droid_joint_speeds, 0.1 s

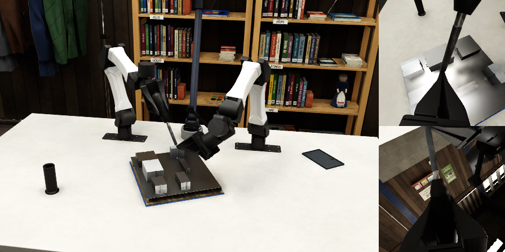R joints 44 -28 140 -22 106 16, 366 -59 263, 89 46 1, -44 85 28, 32. L joints 22 15 106 30 45 111, 397 6 147, 5 -78 -62, -97 11 -23, 1. Camera 1689 208 791, -91 -12 -40, -14 99 2

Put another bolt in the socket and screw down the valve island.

[0.00, 0.00, 0.00, 0.00, 0.00, 0.00, 0.70, 0.00, 0.00, 0.01, -0.02, -0.01, 0.00, 0.78]
